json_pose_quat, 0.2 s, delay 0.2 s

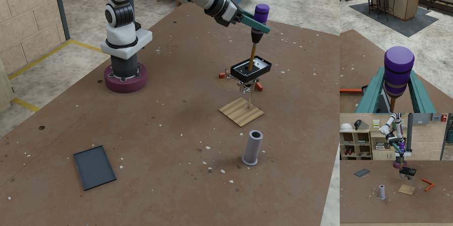R 496 -4 366, 67 57 -46, 64 -76 -1, 37. Camera 682 -855 767, -37 66 -66, 87 49 1
{"arm": {"position": [0.496, -0.004, 0.366], "rotation": [0.182, -0.805, -0.291, -0.485], "gripper": 0.037}}

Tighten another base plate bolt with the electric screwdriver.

{"arm": {"position": [0.497, -0.004, 0.366], "rotation": [0.181, -0.805, -0.290, -0.485], "gripper": 0.027}}
